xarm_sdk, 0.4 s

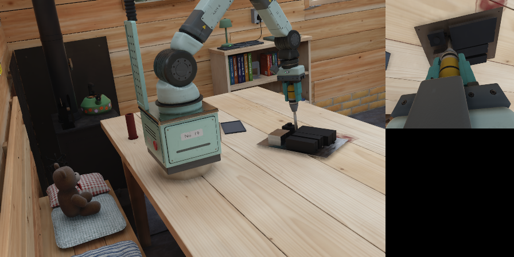R 472 -4 172, 3 -6 -100, 44 -90 7, 35. Camera -417 -1296 622, 32 89 -33, 92 -37 -11
arm.set_servo_cartesian([471.6, -4.0, 172.0, 175.9, 0.1, 25.9])
arm.set_gripper_position(321)

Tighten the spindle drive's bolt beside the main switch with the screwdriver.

arm.set_servo_cartesian([473.6, -3.9, 170.6, 175.8, 0.5, 25.9])
arm.set_gripper_position(0)
